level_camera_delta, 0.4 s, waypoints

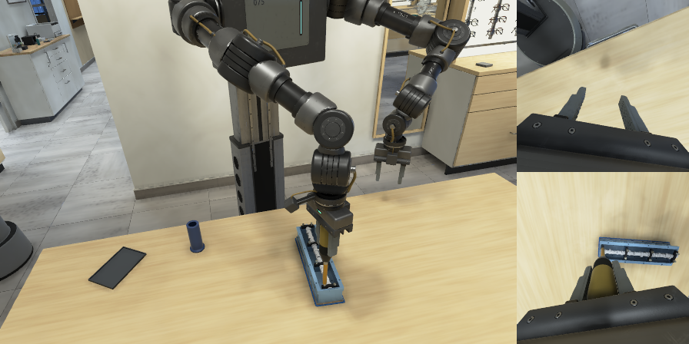R 123 547 581, 0 100 0, -40 -1 92, 34. L 408 628 977, 0 100 0, 92 0 -39, 60. Base. Camera 744, -3 51 86, 100 7 0

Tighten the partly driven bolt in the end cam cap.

R500503500500495500490 L500500500 B500500500
